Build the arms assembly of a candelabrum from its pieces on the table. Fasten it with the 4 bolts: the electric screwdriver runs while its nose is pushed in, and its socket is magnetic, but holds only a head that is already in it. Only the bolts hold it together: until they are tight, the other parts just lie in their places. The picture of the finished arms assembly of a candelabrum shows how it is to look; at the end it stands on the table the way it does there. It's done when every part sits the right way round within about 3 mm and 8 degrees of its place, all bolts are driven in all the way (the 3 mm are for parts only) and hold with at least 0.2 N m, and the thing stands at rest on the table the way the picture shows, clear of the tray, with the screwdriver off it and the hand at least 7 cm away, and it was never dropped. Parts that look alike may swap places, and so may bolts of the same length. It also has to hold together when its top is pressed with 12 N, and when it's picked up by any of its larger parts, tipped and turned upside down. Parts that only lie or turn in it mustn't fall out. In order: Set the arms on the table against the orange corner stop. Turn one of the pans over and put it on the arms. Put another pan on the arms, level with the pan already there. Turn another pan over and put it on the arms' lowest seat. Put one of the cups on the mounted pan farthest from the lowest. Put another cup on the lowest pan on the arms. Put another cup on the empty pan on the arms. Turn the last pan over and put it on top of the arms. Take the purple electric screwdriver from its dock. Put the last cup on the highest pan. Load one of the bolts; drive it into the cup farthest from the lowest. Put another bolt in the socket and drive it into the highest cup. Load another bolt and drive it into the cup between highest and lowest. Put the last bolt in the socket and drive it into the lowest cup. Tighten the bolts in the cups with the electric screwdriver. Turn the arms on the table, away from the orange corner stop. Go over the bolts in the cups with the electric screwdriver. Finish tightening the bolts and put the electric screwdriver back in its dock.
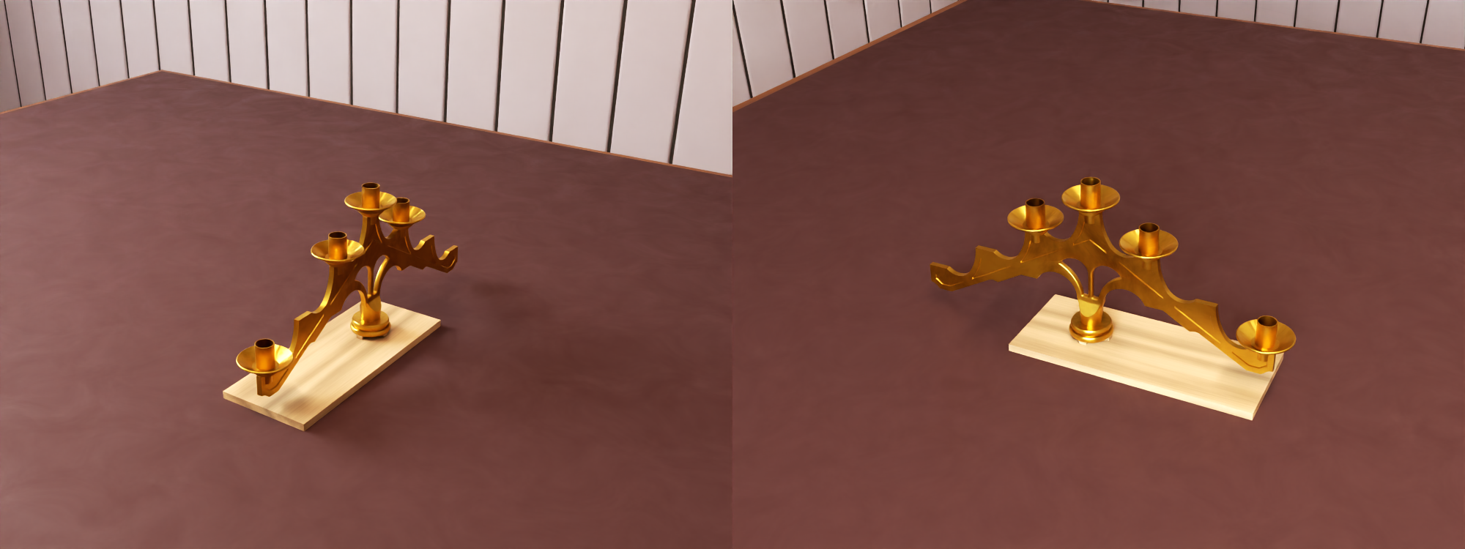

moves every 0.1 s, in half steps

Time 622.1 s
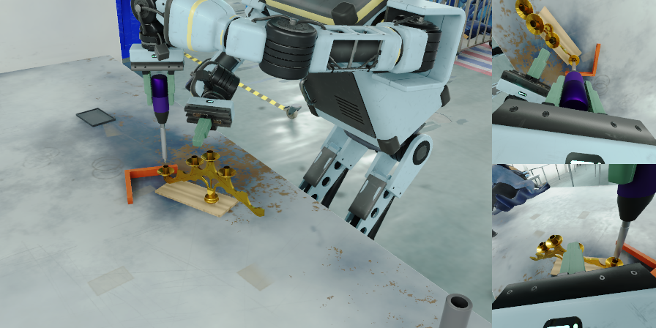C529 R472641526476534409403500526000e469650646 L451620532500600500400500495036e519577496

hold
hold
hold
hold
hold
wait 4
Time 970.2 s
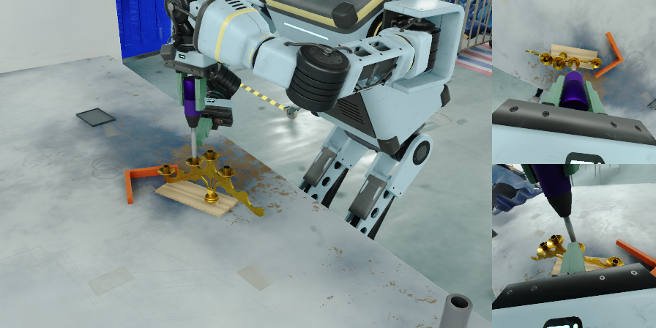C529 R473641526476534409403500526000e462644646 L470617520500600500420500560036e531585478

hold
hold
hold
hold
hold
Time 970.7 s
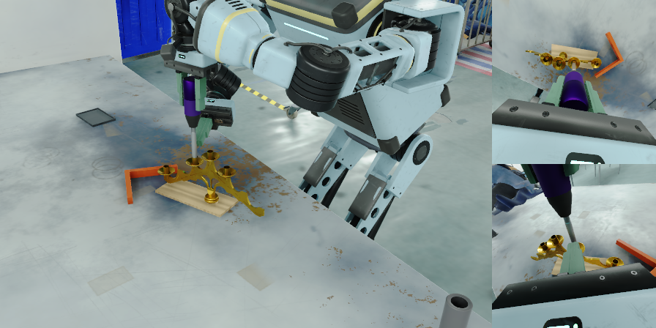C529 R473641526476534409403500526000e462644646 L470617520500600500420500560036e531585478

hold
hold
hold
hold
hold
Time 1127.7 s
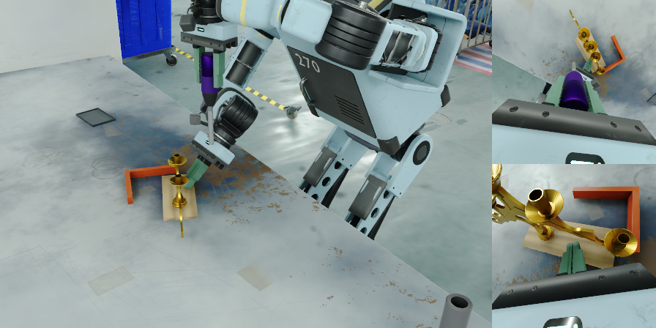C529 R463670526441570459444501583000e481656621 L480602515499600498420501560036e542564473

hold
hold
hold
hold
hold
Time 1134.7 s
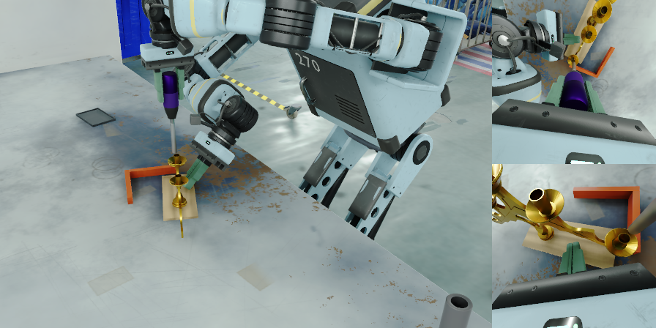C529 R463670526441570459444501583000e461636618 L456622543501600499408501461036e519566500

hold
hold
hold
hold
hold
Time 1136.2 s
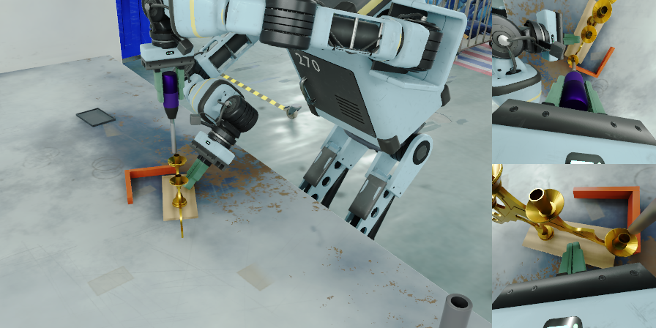C529 R463670526441570459444501583000e461636618 L456622543501600499408501461036e519566501

hold
hold
hold
hold
hold
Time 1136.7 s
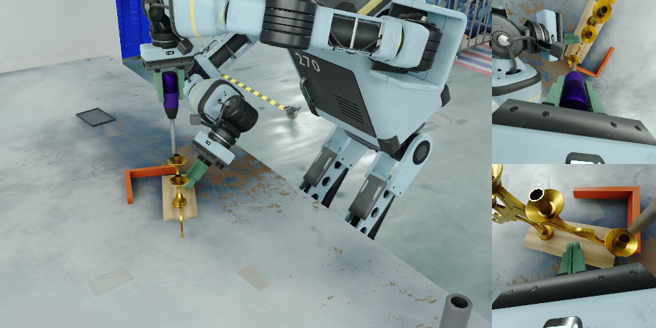C529 R463670526441570459444501583000e461636618 L456622543501600499408501461036e519566500

hold
hold
hold
L499502498
L501506497
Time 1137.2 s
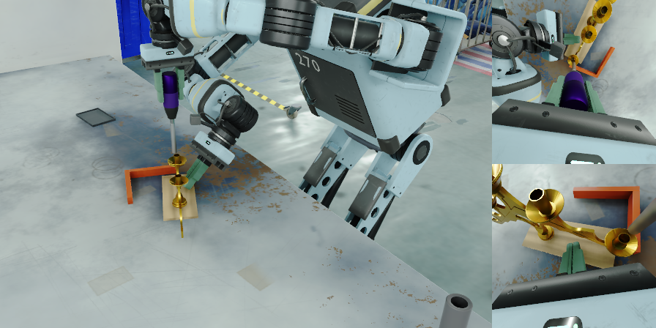C529 R463670526441570459444501583000e461636618 L456622543501600499408501461036e519566500

L503510495
L503512495
L501510497
L500508500
hold
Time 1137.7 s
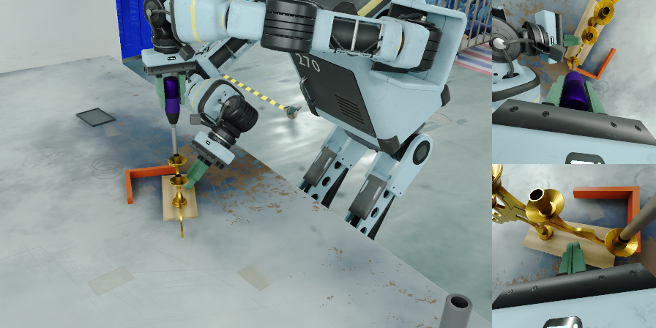C529 R463670526441570459444501583000e461636618 L457625542501600499408501461036e519567499

hold
hold
hold
Le492548494
hold
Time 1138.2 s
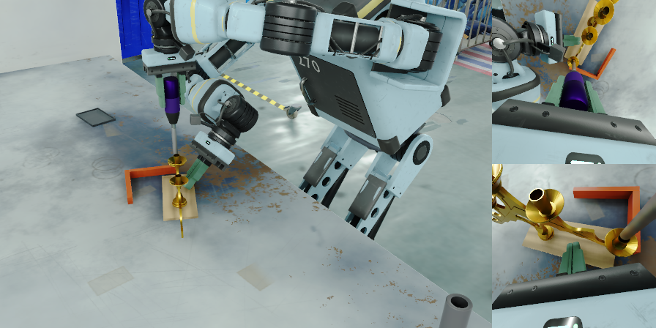C529 R463670526441570459444501583000e460637617 L457625542501600499408500461036e518571498

hold
hold
L500504500
hold
L502502499
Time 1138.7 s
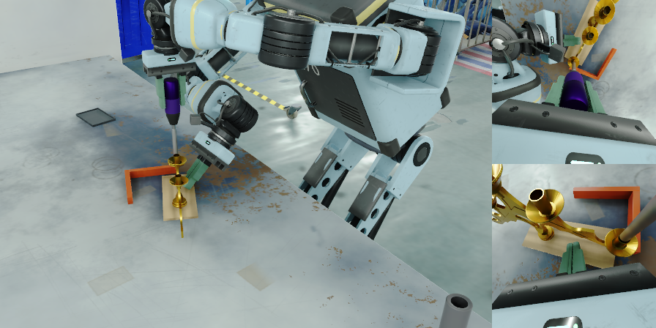C529 R463670526441569459444501583000e460638617 L457625542501600499408501461036e518574498

hold
L498500501
hold
L497502499
L499502498
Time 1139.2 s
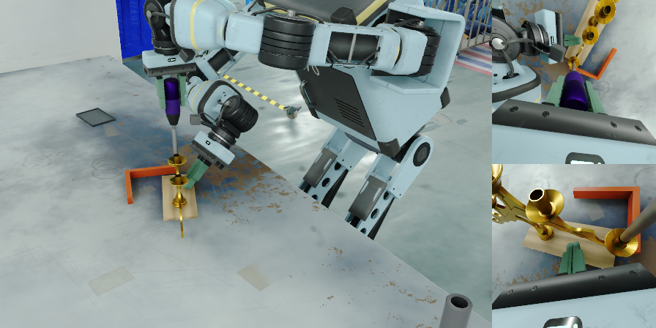C529 R463670526441569459444501583000e460638617 L457626542501600499408501461036e518574498

hold
hold
L498500501
L497500499
L499500498
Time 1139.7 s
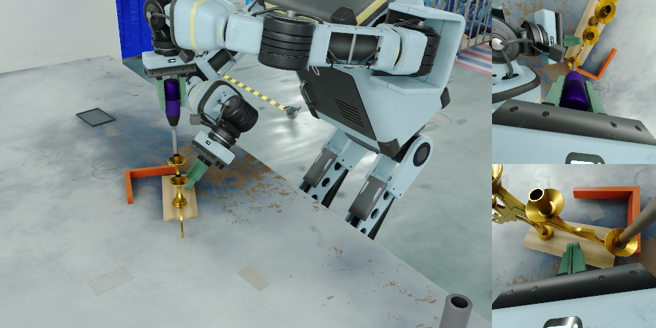C529 R463670526441570459444501583000e460638617 L457626542501600499408501461036e518574498

L500500500
hold
L498502501
L497502499
hold
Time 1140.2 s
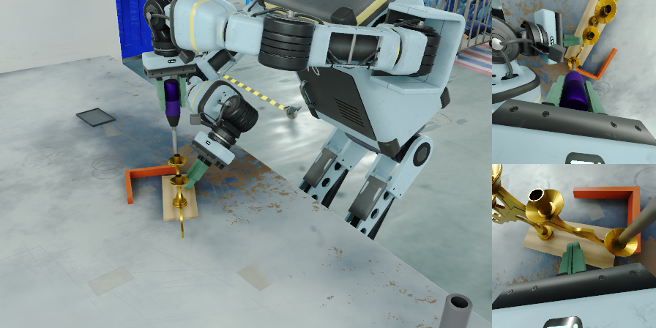C529 R463670526441569459444501583000e460638617 L457626542501600499408501461036e518574498

L500502500
hold
L500504500
L497504499
hold
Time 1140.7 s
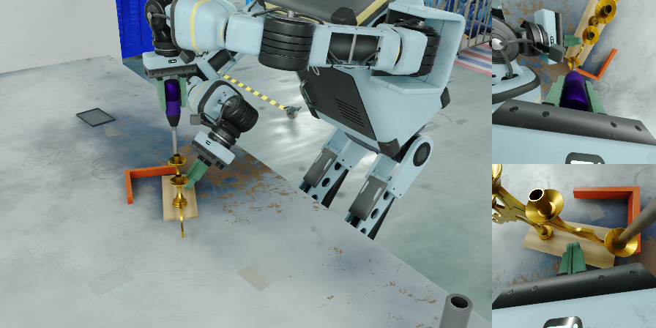C529 R463670526441569459444501583000e460638617 L457626542501600499408501461036e518574498

hold
hold
hold
hold
hold
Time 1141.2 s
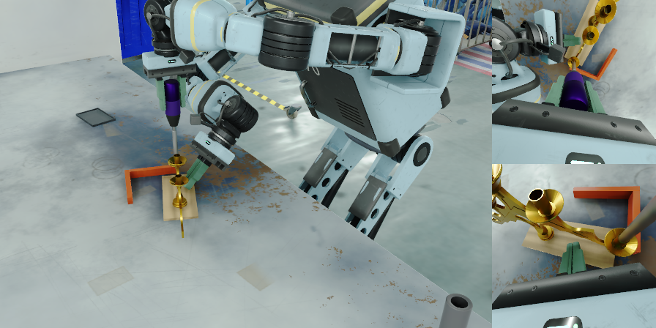C529 R463670526441569459444501583000e460638617 L457626542501600499408501461036e518574498

hold
L499500498
L499496498
hold
L500498500
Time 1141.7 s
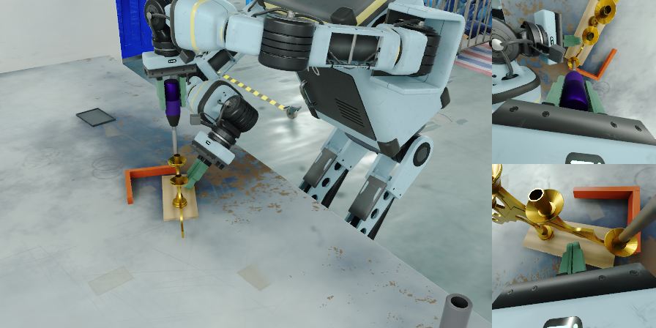C529 R463670526441569459444501583000e460638617 L457626542501600499408501461036e518574498

hold
L497500499
hold
L499500498
L500500500
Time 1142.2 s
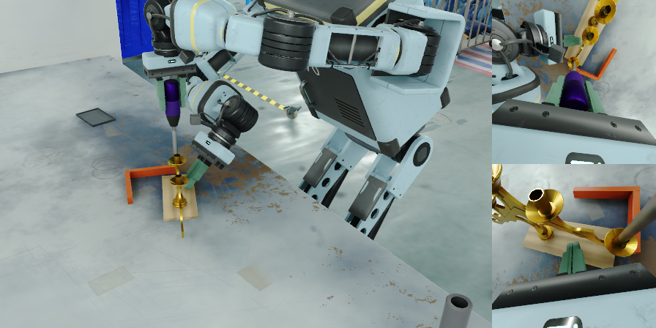C529 R463670526441569459444501583000e460638617 L457626542501600499408501461036e518575498

hold
hold
L499500498
L499500498
L500500500
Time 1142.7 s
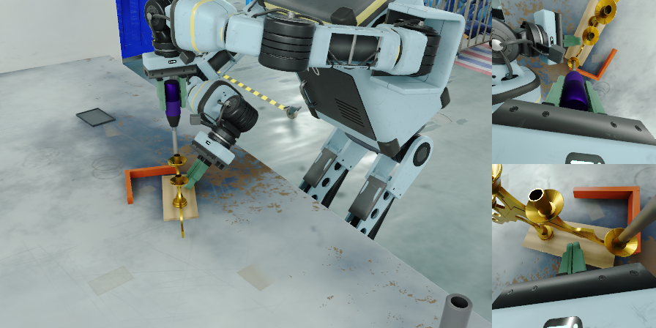C529 R463670526441569459444501583000e460638617 L457627542501600499408501461036e518575497

L500502500
L498502501499500498500
hold
hold
hold
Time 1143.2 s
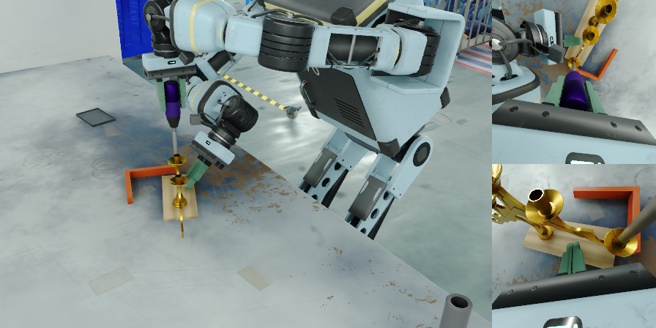C529 R463670526441569459444501583000e460638617 L457627542502600499408501461036e518575498

hold
hold
L499500498
L499502498
L499506498
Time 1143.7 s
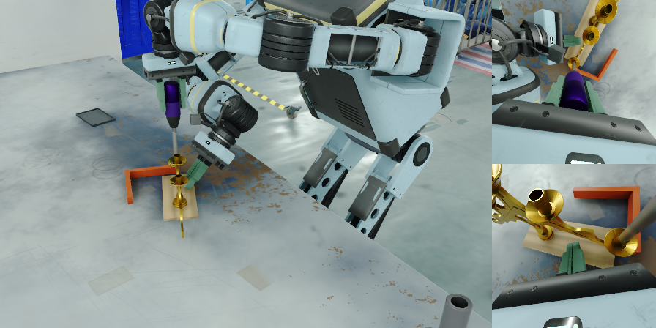C529 R463670526441569459444501583000e460638617 L457627542502600499408501461036e518575498

L499510498
L499512498
L500508500
L500506500
hold
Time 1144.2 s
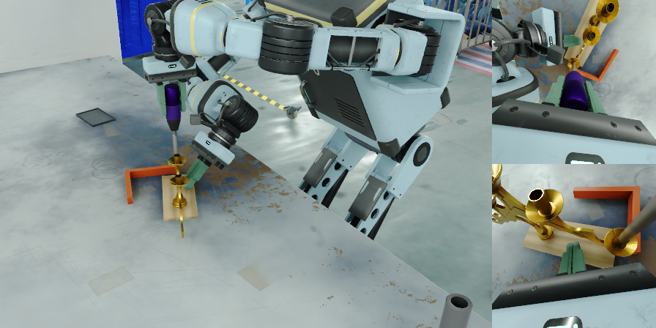C529 R463670526441569459444501583000e460638617 L457629542501600499408501461036e518576498

hold
hold
hold
Le495544497
hold
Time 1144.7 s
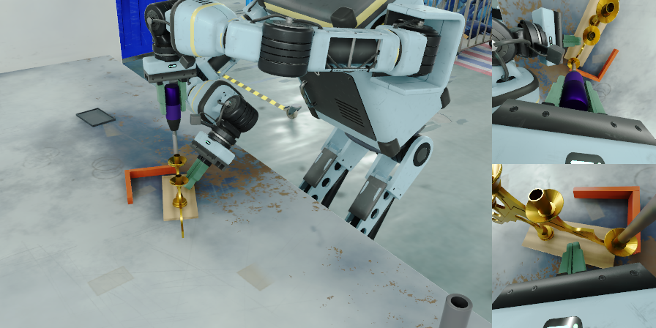C529 R463670526441569459444501583000e460639617 L457629542501600499408500461036e517580497

hold
L499502498
hold
hold
hold
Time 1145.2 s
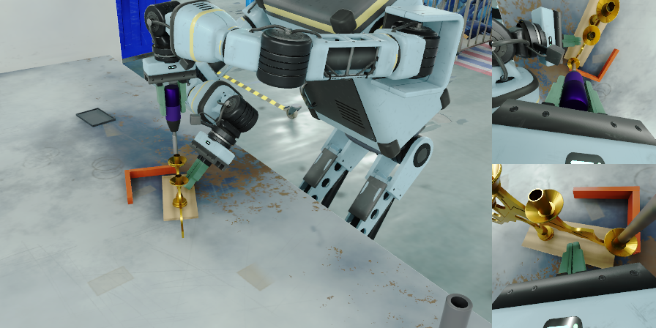C529 R463670526441569459444501583000e460639617 L457630542501600499408501461036e517582497

hold
hold
hold
hold
hold
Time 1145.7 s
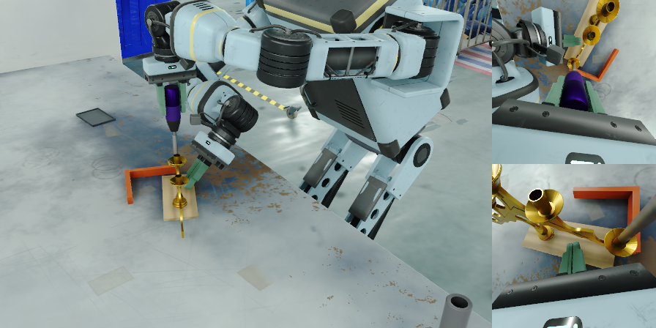C529 R463670526441569459444501583000e460639617 L457630542501600499408501461036e517582497

hold
hold
hold
hold
hold
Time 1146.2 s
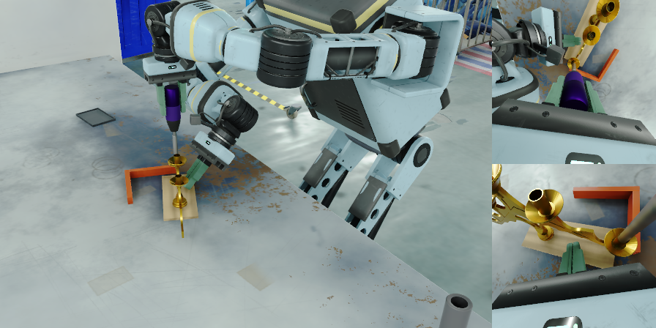C529 R463670526441569459444501583000e460639617 L457630542501600499408501461036e517582497

hold
hold
hold
hold
hold
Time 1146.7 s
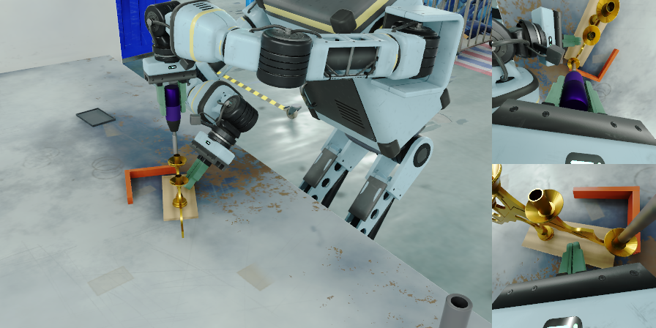C529 R463670526441569459444501583000e460639617 L457630542501600499408501461036e517582497

hold
hold
hold
hold
hold
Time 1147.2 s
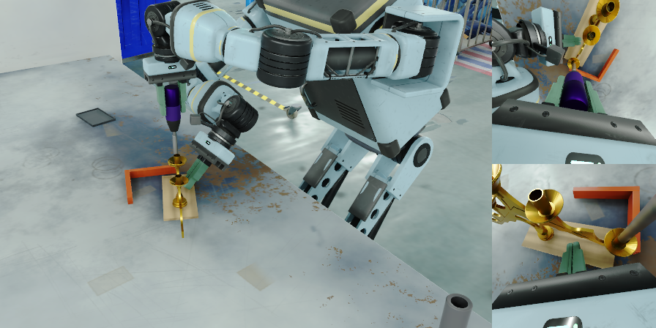C529 R463670526441569459444501583000e460639617 L457630542501600499408501461036e517582497

hold
hold
hold
hold
hold
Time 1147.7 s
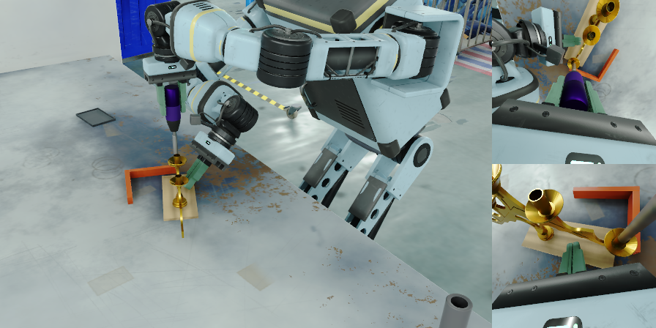C529 R463670526441569459444501583000e460639617 L457630542501600499408501461036e517582497

hold
hold
hold
hold
hold
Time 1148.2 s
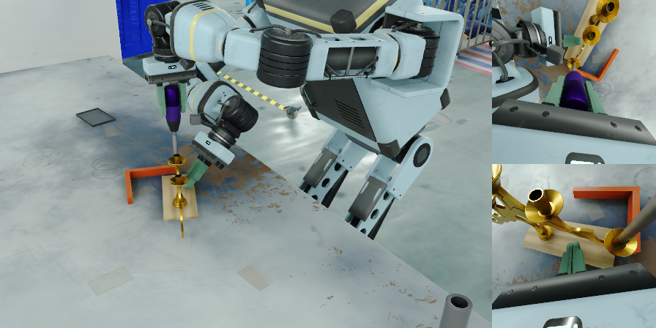C529 R463670526441569459444501583000e460639617 L457630542501600499408501461036e517582497

hold
hold
hold
hold
hold
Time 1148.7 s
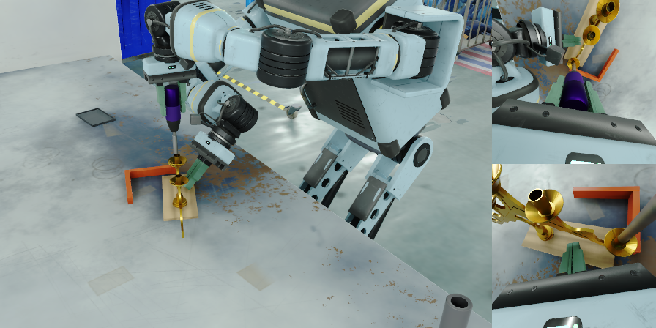C529 R463670526441569459444501583000e460639617 L457630542501600499408501461036e517582497

hold
hold
hold
hold
hold
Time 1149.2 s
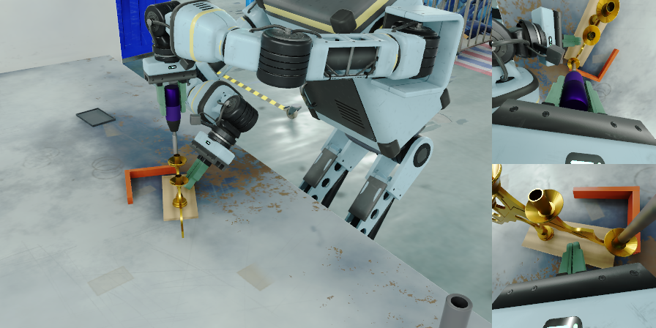C529 R463670526441569459444501583000e460639617 L457630542501600499408501461036e517582497

hold
hold
hold
hold
hold
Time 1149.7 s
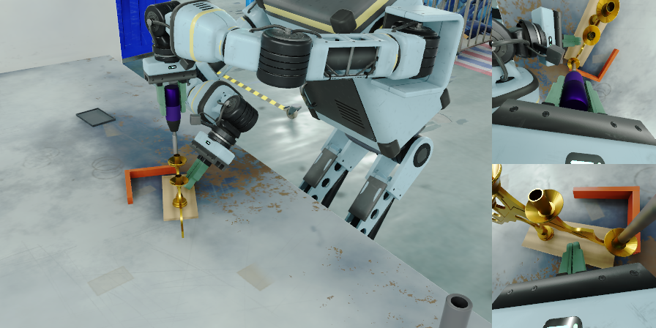C529 R463670526441569459444501583000e460639617 L457630542501600499408501461036e517582497

hold
hold
hold
hold
hold
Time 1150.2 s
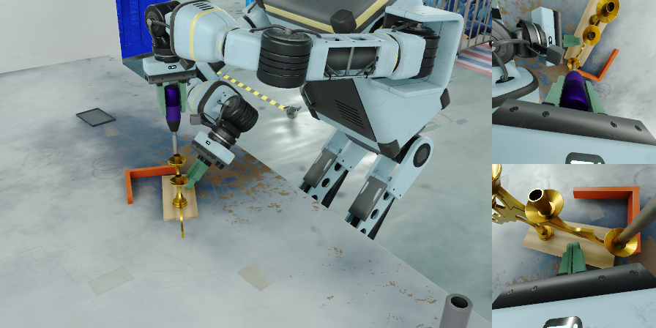C529 R463670526441569459444501583000e460639617 L457630542501600499408501461036e517582497

hold
hold
hold
hold
hold
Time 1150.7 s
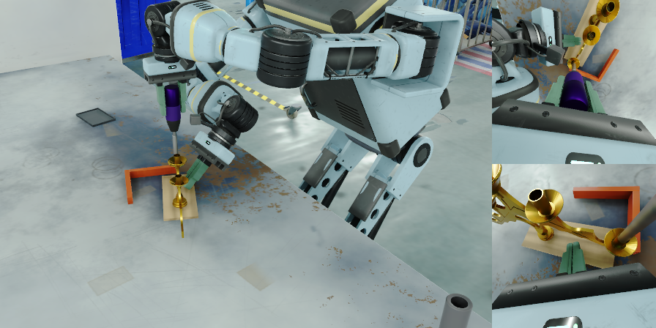C529 R463670526441569459444501583000e460639617 L457630542501600499408501461036e517582497

hold
hold
hold
hold
hold
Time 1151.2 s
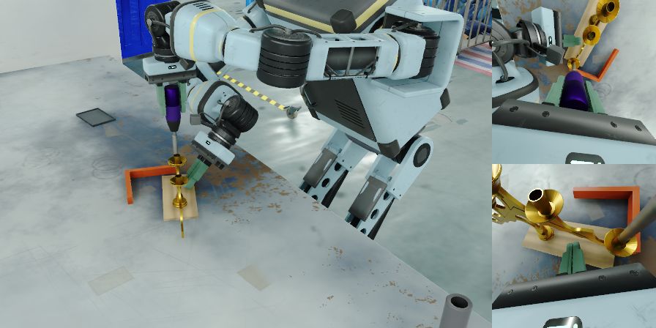C529 R463670526441569459444501583000e460639617 L457630542501600499408501461036e517582497

hold
hold
hold
hold
hold
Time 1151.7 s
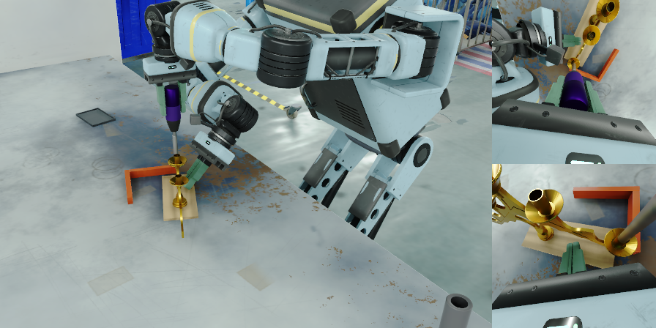C529 R463670526441569459444501583000e460639617 L457630542501600499408501461036e517582497

hold
hold
hold
hold
hold
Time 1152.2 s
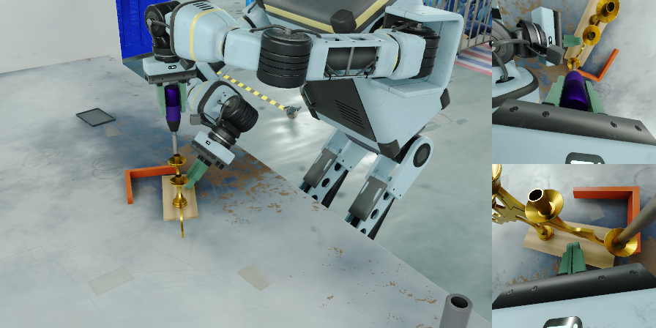C529 R463670526441569459444501583000e460639617 L457630542501600499408501461036e517582497

hold
hold
hold
hold
hold
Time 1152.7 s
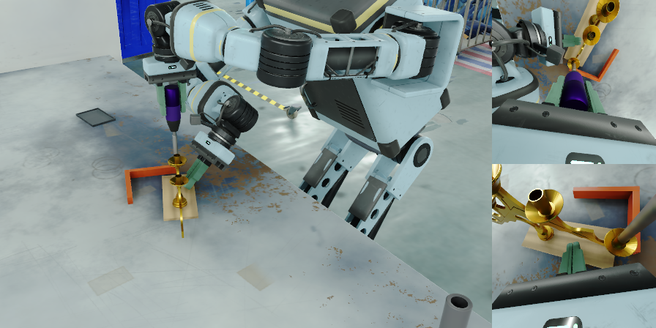C529 R463670526441569459444501583000e460639617 L457630542501600499408501461036e517582497

hold
hold
hold
hold
hold
